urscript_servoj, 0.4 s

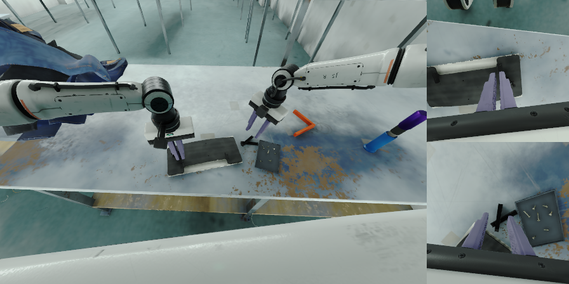R joints 102 39 -125 86 -74 56 -87, 529 -225 64, 6 13 -99, -80 -58 -12, 42. L joints 90 28 -101 105 87 -80 -97, 421 86 95, 1 0 -100, -11 99 0, 8. Torso joints 345. Base. Head -6 54. Camera 143 -8 544, 59 -6 -81, -10 -99 0
servoj([1.7775, 0.6790, -2.1812, 1.5011, -1.2832, 0.9828, -1.5176]) # right
rq_move(171) # right
servoj([1.5787, 0.4846, -1.7571, 1.8265, 1.5206, -1.3939, -1.6890]) # left
rq_move(239) # left
set_torso([0.345])
set_base([0.000, 0.000, 0.0000])
set_head([-0.1049, 0.9416])

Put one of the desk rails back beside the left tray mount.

servoj([1.7785, 0.6641, -2.1875, 1.5202, -1.3902, 0.9971, -1.4322]) # right
rq_move(167) # right
servoj([1.5826, 0.4860, -1.7543, 1.8284, 1.5256, -1.3975, -1.6892]) # left
rq_move(237) # left
set_torso([0.342])
set_base([0.000, 0.000, -0.0002])
